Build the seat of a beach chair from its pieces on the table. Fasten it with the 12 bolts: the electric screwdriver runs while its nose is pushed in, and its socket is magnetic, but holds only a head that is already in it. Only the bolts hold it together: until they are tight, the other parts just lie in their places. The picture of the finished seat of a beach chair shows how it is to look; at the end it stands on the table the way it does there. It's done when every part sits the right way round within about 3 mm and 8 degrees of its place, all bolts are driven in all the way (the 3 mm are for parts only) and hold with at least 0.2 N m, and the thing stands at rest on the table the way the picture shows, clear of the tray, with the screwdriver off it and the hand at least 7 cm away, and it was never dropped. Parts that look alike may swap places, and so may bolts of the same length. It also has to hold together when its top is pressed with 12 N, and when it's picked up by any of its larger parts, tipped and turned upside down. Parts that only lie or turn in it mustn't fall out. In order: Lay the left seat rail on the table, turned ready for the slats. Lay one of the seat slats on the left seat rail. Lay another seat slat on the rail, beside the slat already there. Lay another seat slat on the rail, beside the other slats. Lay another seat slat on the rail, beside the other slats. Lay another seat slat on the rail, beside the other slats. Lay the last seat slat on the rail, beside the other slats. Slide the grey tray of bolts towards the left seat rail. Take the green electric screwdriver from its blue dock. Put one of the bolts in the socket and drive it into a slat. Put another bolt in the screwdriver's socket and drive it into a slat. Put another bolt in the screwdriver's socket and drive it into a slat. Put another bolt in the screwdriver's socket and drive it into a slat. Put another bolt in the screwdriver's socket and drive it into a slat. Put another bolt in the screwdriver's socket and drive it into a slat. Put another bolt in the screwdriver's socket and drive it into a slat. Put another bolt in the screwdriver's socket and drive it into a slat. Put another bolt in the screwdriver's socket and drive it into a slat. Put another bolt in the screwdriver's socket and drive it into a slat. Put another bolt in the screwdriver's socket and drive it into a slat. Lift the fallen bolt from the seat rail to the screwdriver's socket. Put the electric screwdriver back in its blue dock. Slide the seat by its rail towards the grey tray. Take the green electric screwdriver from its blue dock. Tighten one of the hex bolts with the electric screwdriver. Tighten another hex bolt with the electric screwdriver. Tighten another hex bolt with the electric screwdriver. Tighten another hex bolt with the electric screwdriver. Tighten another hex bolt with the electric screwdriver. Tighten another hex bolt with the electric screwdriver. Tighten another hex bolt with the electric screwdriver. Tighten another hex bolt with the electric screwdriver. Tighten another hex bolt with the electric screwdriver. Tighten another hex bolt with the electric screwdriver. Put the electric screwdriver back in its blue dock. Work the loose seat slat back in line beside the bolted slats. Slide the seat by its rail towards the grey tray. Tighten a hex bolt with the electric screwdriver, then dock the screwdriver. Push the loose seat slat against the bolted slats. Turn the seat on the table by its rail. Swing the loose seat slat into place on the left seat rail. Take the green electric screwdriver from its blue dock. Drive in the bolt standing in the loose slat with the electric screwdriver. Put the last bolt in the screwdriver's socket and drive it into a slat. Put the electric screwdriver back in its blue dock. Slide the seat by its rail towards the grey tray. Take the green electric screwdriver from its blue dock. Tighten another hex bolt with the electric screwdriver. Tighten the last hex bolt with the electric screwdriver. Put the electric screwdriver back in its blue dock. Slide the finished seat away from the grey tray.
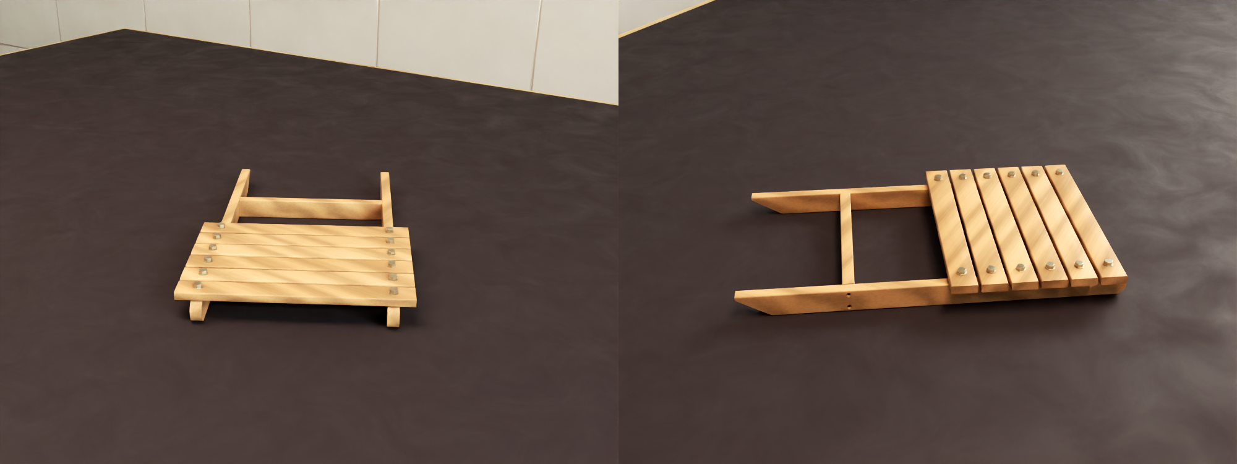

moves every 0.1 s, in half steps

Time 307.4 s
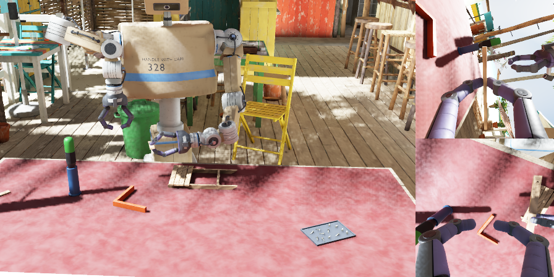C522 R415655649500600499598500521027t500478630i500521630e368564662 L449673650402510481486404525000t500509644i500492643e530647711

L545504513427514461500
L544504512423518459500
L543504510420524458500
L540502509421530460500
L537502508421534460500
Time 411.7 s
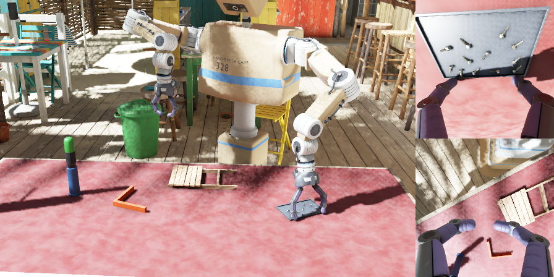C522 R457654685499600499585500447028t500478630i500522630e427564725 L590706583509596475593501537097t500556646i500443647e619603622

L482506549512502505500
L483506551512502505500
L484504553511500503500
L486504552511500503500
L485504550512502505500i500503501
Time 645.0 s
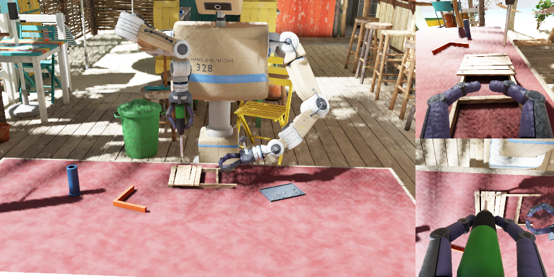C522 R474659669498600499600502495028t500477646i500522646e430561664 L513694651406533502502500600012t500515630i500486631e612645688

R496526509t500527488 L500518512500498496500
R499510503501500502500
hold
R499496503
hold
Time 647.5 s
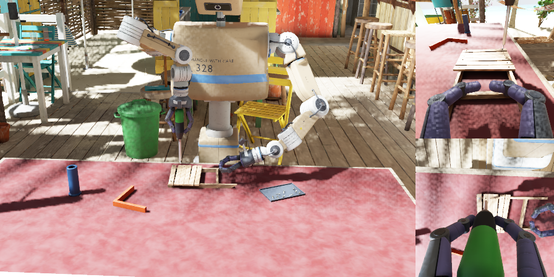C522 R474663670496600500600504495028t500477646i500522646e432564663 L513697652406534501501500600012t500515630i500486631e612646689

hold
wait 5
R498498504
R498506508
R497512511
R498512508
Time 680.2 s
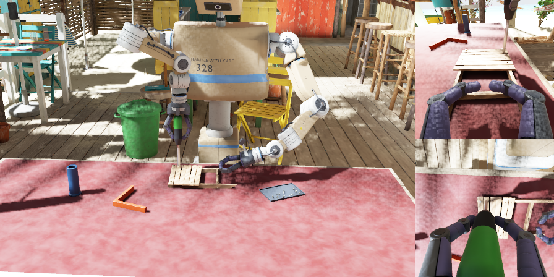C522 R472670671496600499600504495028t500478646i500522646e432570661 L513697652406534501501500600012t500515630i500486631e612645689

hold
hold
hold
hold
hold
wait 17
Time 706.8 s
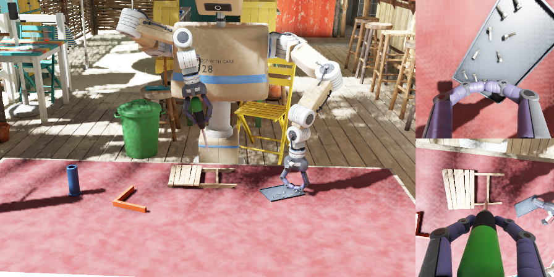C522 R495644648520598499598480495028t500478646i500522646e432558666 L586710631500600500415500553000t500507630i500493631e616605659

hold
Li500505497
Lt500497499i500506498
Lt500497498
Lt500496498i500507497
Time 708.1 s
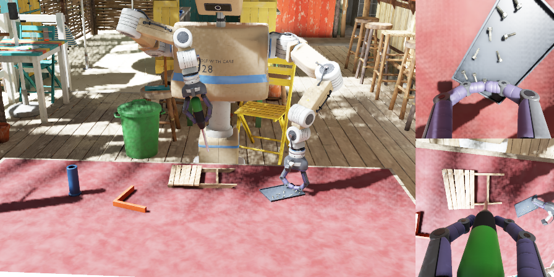C522 R495644648520598499598480495028t500478646i500522646e432558666 L586710631500600500415500553000t500507630i500493630e616605659

L493462504t500491494
L490448503499492503500i500514491
L487452505501476506500i500515490
L479458508503456510500t500490493
L470454508505434516500i500516489
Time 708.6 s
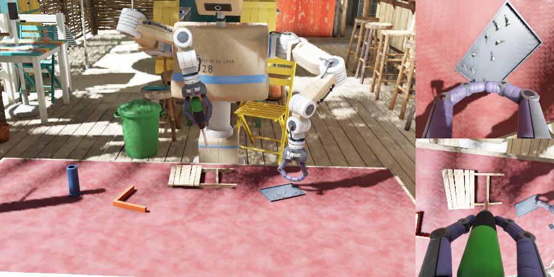C522 R495644648520598499598480496028t500478646i500522646e432558666 L583701632496600500408496538000t500507630i500494630e620600660

L463452508509418520500
L459454510514406524500
L456460512519400526500
L455466514524400525500
L455472514530400524500
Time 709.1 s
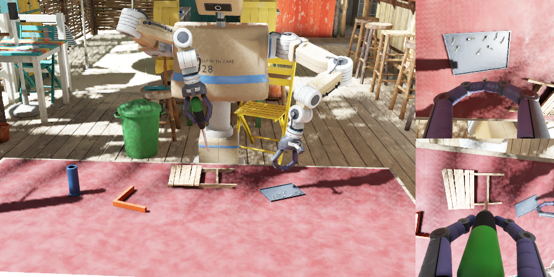C522 R495644648520598499598480495028t500478646i500522646e432558666 L572690634475597501413478456000t500507630i500494630e627601665

L454476513535402524500
L456482512539402524500
L456488512542406524500e508522514
L456492512546408524500
L459494512551410524500
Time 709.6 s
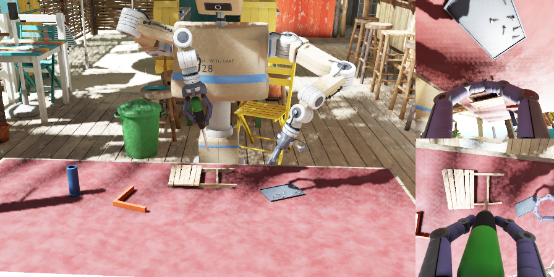C522 R495644648520598499598480495028t500478646i500522646e432557666 L559686637453588503483494402000t500507630i500494630e631606670

L457498513557410523500
L458496511559416522500
L456496512564416523500
L454496513569418523500
L453498511571422523500
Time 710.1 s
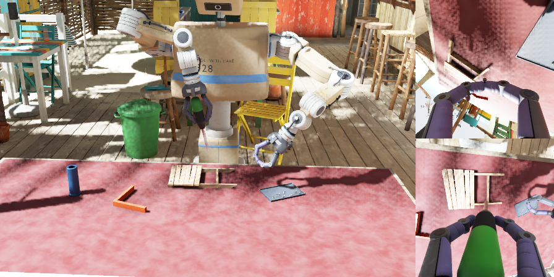C522 R495644648520598499598480495028t500478646i500522646e432557666 L548685639433574504550549428000t500507629i500494630e631616675

L454498513574428524500
L456496512578430522500
L456496512581436520500
L453496511584438521500
L450496513586440522500
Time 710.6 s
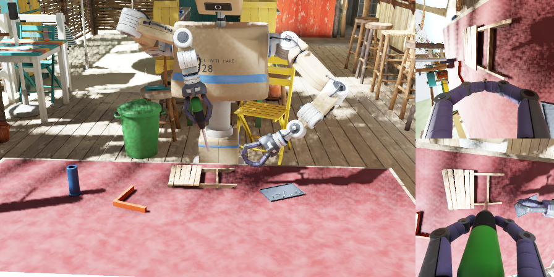C522 R495644648520598499598480495028t500478646i500522646e432557666 L535684641418556505556581515000t500507629i500494630e627627679

L450496513588446521500
L445496513594450522500
L441498513594456522500
L437500515593460520500
L436500514587466519500
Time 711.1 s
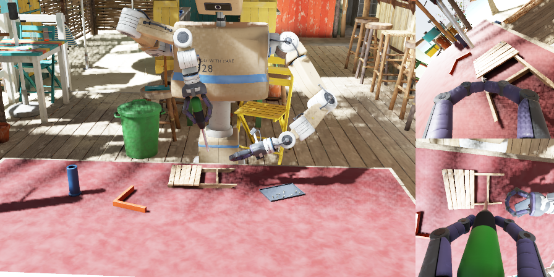C522 R495644648520598499598480495028t500478646i500522646e432557666 L521684644407535505521542589000t500507629i500494630e617640684

L443502510574474515500
L449504508555484512500
L454506508534490506500
L457504506515494503500
L462504506
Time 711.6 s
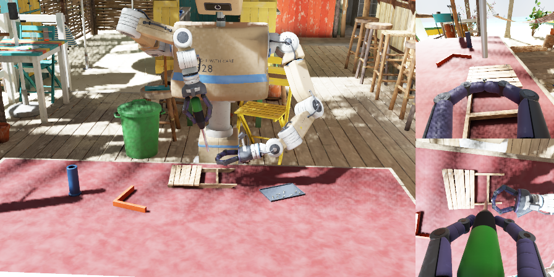C522 R494644648520598499598480495028t500478646i500522646e432557666 L508686646403524505505500600000t500507629i500494630e605646685

L472502504
L488500503500500500500
hold
hold
hold
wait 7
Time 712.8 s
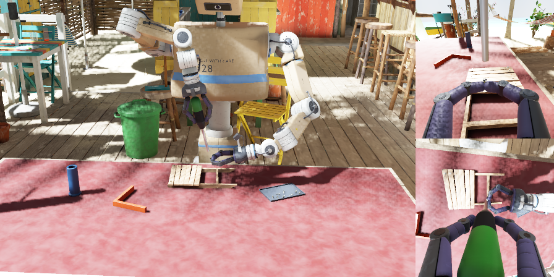C522 R494644648520598499598480495028t500478646i500522646e432557666 L504686646403524505505500600000t500507629i500494630e602646684

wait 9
R499498503
R504506500
R509518499
R509522499
R505518501
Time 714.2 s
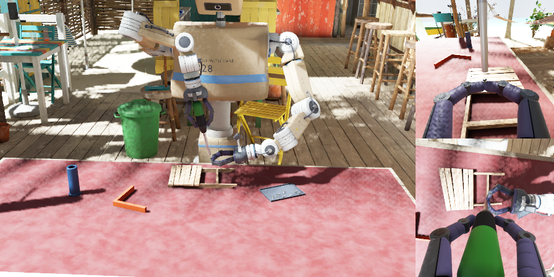C522 R496648647520598499598480496028t500478646i500522646e433560664 L504686646403524505505500600000t500507629i500494630e602646684

R501508502
R499500503 L500496504
hold
L499496503
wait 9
R502498503
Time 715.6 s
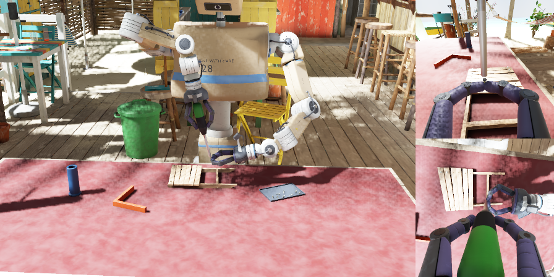C522 R496649647520598498598480495028t500478646i500522646e434561664 L504686646403524505505500600000t500507629i500494630e603647685

R503500505
R502502503
R501502502
R501500502
R501500502
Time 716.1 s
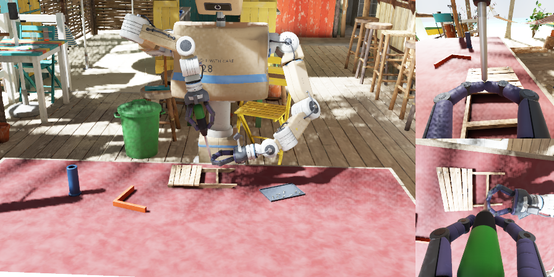C522 R497651647520598499598480495028t500478646i500522646e435562663 L504686646403524505505500600000t500507629i500494630e603647685

R499502503
R499502503
hold
R502500503
R502502503
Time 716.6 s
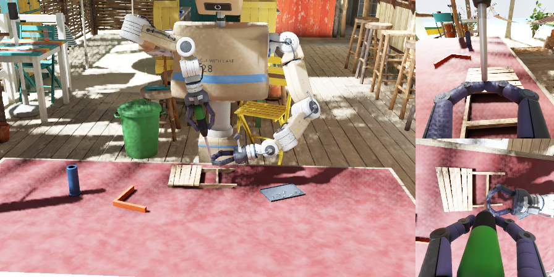C522 R497651647520598499598480495028t500478646i500522646e435562663 L504687646403524505505500600000t500507629i500494630e603647685

R501506502
R501506502
R501504502 Li500517488
hold
hold
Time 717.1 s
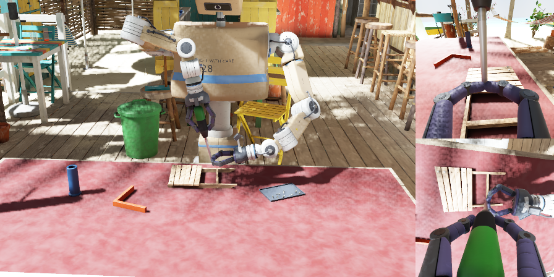C522 R497652647520598499598480496028t500478646i500522646e435563663 L504687646403524505505500600000t500507630i500494630e602647685

hold
hold
R499498503
R498496504
R498494504e501494502 L499496503i500515489
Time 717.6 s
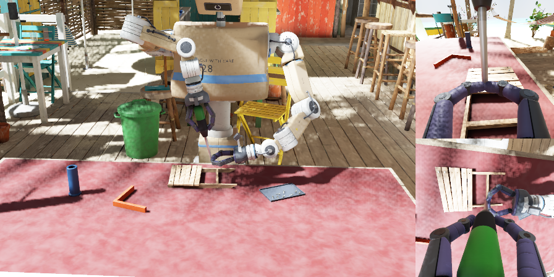C522 R497652647520598499598480496028t500478646i500522646e435563663 L504686646403524505505500600000t500506629i500494630e602647685

Lt500493495i500513491
R499496503 Lt500495497i500509494
Lt500498499i500506497
Lt500499499i500504497
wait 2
Lt500498499
R499496503
R499494503 Lt500499500i500502499
R499492503 Lt500501500i500499500
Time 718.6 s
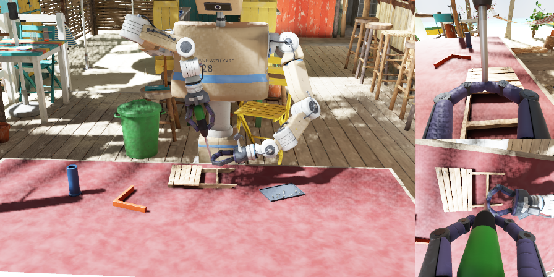C522 R497652647520598499598480496028t500478646i500522646e435562663 L504686646403524505505500600000t500507629i500494630e602646685

R498492501 Lt500503500i500497500
R497492502 Lt500505500i500495500
R483488498499500503500 Lt500506500i500493500
R463486496499500505500
R443494482500500512500 L513494502499500498500e515492494
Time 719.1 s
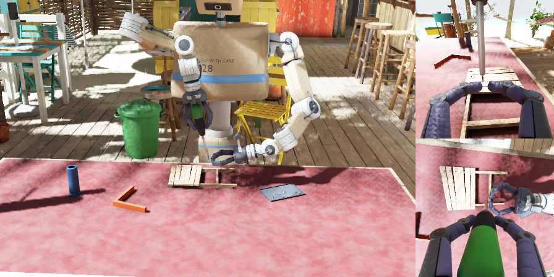C522 R494650646518598498598482496028t500478646i500522646e433561664 L504686646403524505505500600009t500513630i500488630e602646685

R429506469501500518500 L531494501500498496500
R424516461501500522500 L541508506499496491500
R427522461501500522500 L537526520498496489500
R438530469501500518500e515510494 L526536529498496489500i500499500
R454536480499500514500 L512538528499498491500
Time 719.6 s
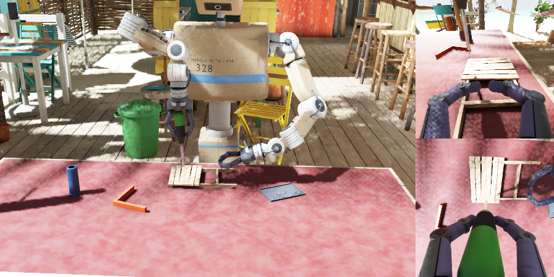C522 R475656637502600500600498496028t500478646i500522646e433561664 L513691649405531502502500600011t500514629i500487630e610646689

R472536491499502510500 L501532522500498493500
R490528499500500507500 L500524516
R498516501 L499514510
hold
hold
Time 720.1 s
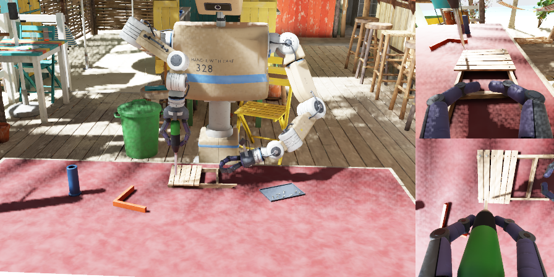C522 R472663636496600500600504496028t500478646i500522646e435565662 L513697652406534501501500600012t500514629i500486630e610648691

L499496503
hold
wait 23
R499500503
R499510503
R500514504
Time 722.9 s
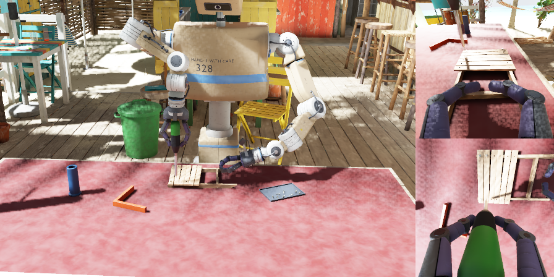C522 R472663636496600500600504495028t500478646i500522646e435566662 L513697652406534501501500600012t500514629i500486630e610648691

R500512504
R500506504
R499502503
R499498503
hold
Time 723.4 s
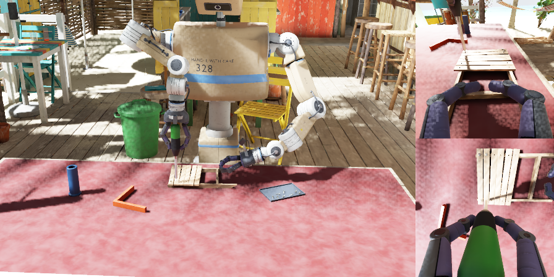C522 R472667636496600500600504496028t500478646i500522646e436568661 L513697652406534501501500600012t500514629i500486630e610648691

R499496503
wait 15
R499498503
hold
R498500504
R499500503
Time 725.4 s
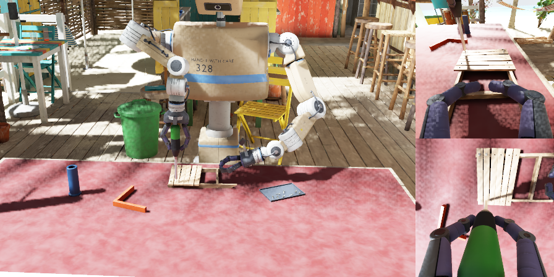C522 R471667636496600500600504496028t500478646i500522646e436568661 L513697652406534501501500600012t500514629i500486630e610648691

hold
hold
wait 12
R498498501
R498500501
R499500503
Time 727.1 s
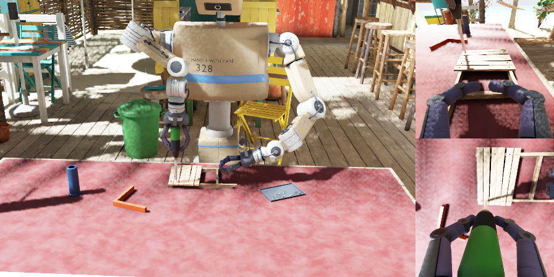C522 R471668636496600500600504495028t500478646i500522646e436569661 L513697652406534501501500600012t500514629i500486630e610648691

R499500503
R499502503
hold
R499500503
hold
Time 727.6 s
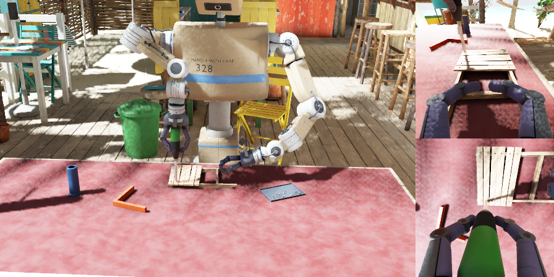C522 R471669636496600500600504495028t500478646i500522646e436570661 L513697652406534501501500600012t500514629i500486630e610648691

hold
hold
hold
R499496503
hold
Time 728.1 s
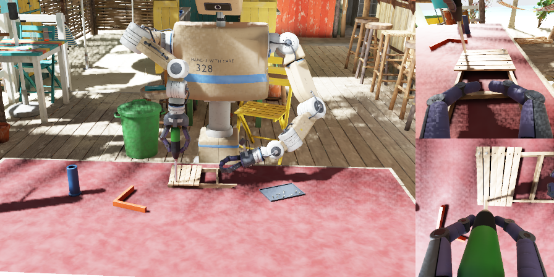C522 R472669636496600500600504496028t500478646i500522646e436570661 L513697652406534501501500600012t500514629i500486630e610648691

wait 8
R499500503
R499502503
R499504503
R499506503
hold
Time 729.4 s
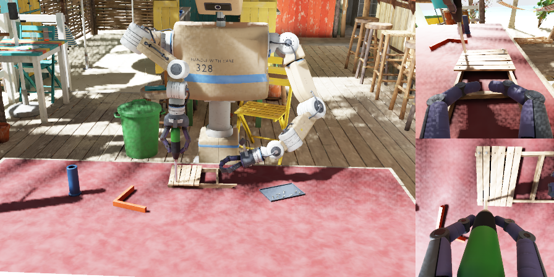C522 R472670636496600500600504495028t500478646i500522646e436570661 L513697652406534501501500600012t500514629i500486630e610648691

hold
R498502504
hold
hold
R498504501
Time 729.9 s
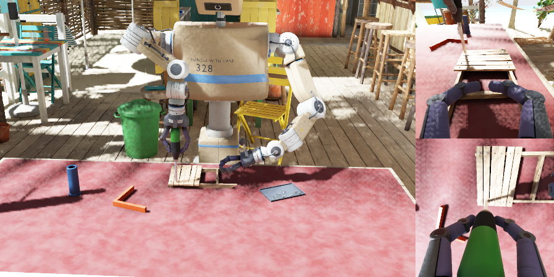C522 R471670636496600500600504495028t500478646i500522646e436570661 L513697652406534501501500600012t500514629i500486630e610648691

hold
hold
hold
hold
hold
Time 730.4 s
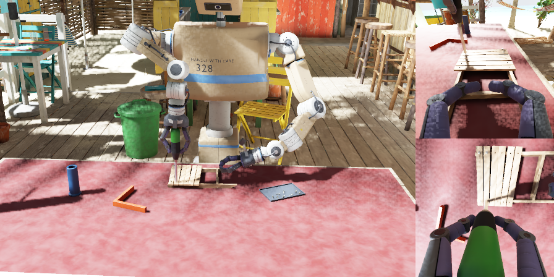C522 R471670636496600500600504496028t500478646i500522646e436571661 L513697652406534501501500600012t500514629i500486630e610648691

hold
hold
R499504503
hold
hold
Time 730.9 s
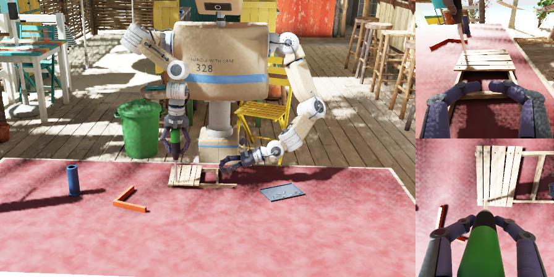C522 R472671636496600500600504496028t500478646i500522646e436571661 L513697652406534501501500600012t500514629i500486630e610648691

hold
hold
R498500504
R498498504
hold
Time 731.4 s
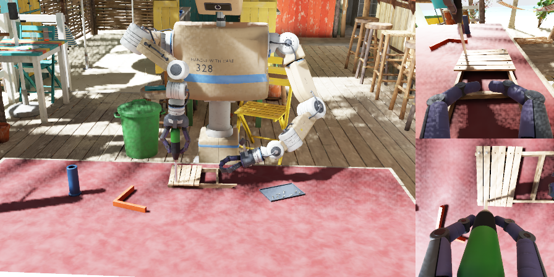C522 R471670636496600500600504496028t500478646i500522646e436571661 L513697652406534501501500600012t500514629i500486630e610648691

R499498503
hold
hold
hold
hold
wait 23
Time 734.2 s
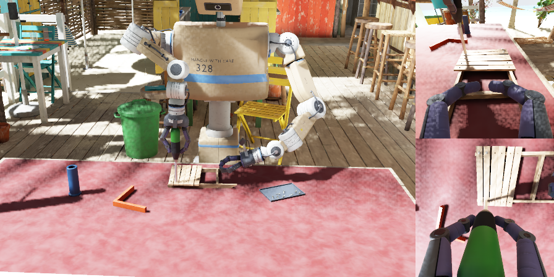C522 R471670636496600500600504495028t500478646i500522646e436571661 L513697652406534501501500600012t500514629i500486630e610648691

hold
hold
hold
hold
hold
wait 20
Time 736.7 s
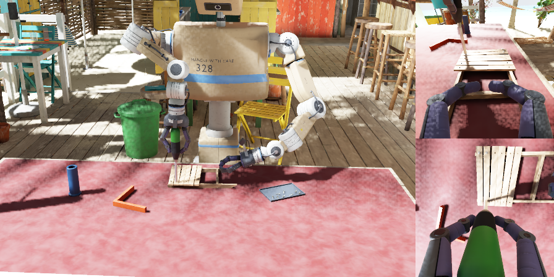C522 R472670636496600500600504495028t500478646i500522646e436571661 L513697652406534501501500600012t500514629i500486630e610648691

hold
hold
hold
hold
hold
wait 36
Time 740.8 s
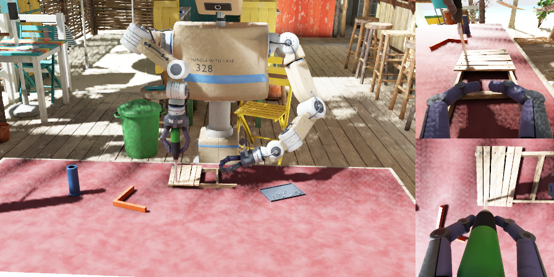C522 R472670636496600500600504495028t500478646i500522646e436571661 L513697652406534501501500600012t500514629i500486630e610648691

hold
hold
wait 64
L504488500499500498500i500501500
R498498504 L512472497
R492496509495500496500 L525460490493502495500t500499500
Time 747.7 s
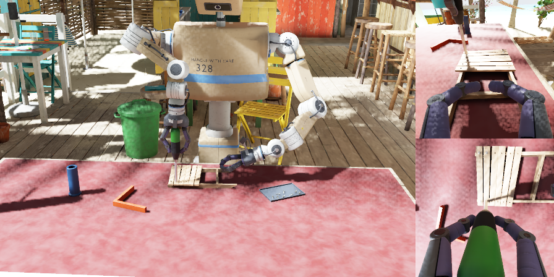C522 R471670636496600500600504496028t500478646i500522646e436570661 L514695652406535501501500600011t500514629i500486630e612647691

R478498522485500486500 L538456485484508488500t500497499i500504498
R468500532474500476500 L550458478471514478500t500496498i500506497
R463504540472500472500e387508536 L563464473456522468500t500496498i500507496
R465508539472500472500 L575472466445532458500t500497499i500504498
R465510536472500472500e384548555 L583482459441544451500t500502502i500497503
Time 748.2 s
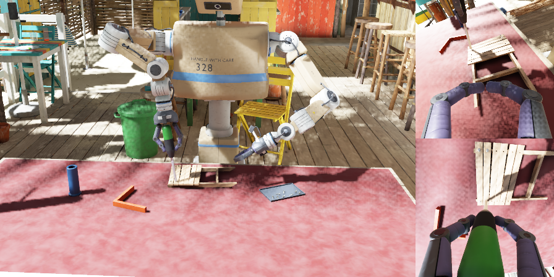C522 R465671643515597480599484497028t500478646i500522646e412572668 L529686645417555500519528594000t500509628i500493627e623636685

R472508528478500478500 L583490459442552448500
R483498514 L581492460446558446500
R497488506496500498500 L580496463450562446500t500500501i500499501
R501480502500500500500 L584498461455570443500e481422430
R504470502 L580506463463572445500e470412427
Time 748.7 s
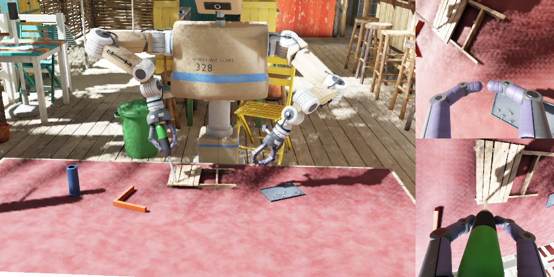C522 R461671646524592470597474499028t500478646i500522646e399577676 L551686634452588501577542548006t500512630i500489630e624618670

R504456502504500500500 L579514461472572444500e456416435
R517442502508500502500 L575526461479570448500e443432445
R540434502514498504500 L565542469486562455500
R564432502518498503500 L555552475492550463500
R580436502521498504500 L541552483496536472500
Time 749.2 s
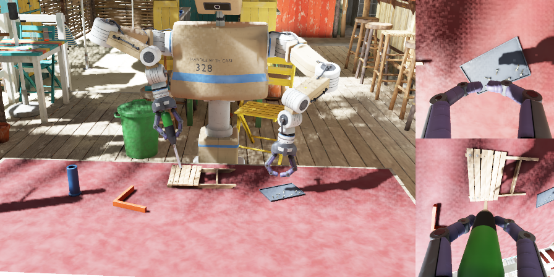C522 R469657646523595479597476498028t500478646i500522646e406565673 L570695625492600501599508490006t500511630i500489630e612605658

R582444506521498504500 L524544489497520483500
R580450507520498502500 L514536496
R573458506517498502500 L509522499498502497500
R566464506514498501500 L504510502
R551470505510498501500
